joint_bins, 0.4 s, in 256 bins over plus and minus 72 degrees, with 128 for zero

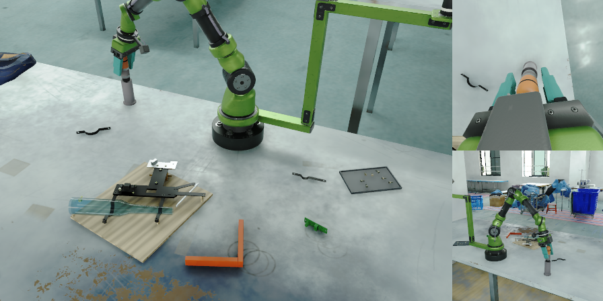R joints 54 25 -50 107 19 49 -38, -37 -456 139, -2 -30 -95, -100 8 0, 52. Camera 1054 430 787, -73 -33 -60, -41 91 0

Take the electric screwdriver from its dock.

129 130 129 128 132 126 126 140
